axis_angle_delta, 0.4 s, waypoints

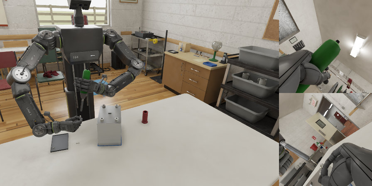R 483 -157 215, -35 93 6, 94 35 5, 0, tips 15 34 89, 16 44 91, 6 37 52, -8 36 47, -18 35 43. L 442 -147 421, -45 -85 29, -86 31 -41, 0, tips 14 -45 102, 17 -64 105, 4 -38 104, -10 -50 102, -23 -51 91. Base. Camera 1340 -369 791, -74 51 -44, 54 84 5

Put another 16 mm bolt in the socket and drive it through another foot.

right position: -0.1 0.0 0.1; rotation: 0.96 0.01 0.29 1.3; gripper: 0.1; thumb: 0.1 0.4 -0.2; index: 0.1 -0.4 -0.2; middle: 0.0 0.0 0.1; ring: 0.0 -0.1 0.0; little: 0.0 0.0 0.0
left position: -0.2 -0.3 -1.9; rotation: 0.22 -0.31 -0.92 4.4; thumb: -0.1 -2.6 -1.5; index: 0.0 0.7 0.0; middle: 0.1 1.1 -0.6; ring: 0.0 0.0 0.0; little: 0.0 0.0 0.0
base: 0.0 0.0 0.0
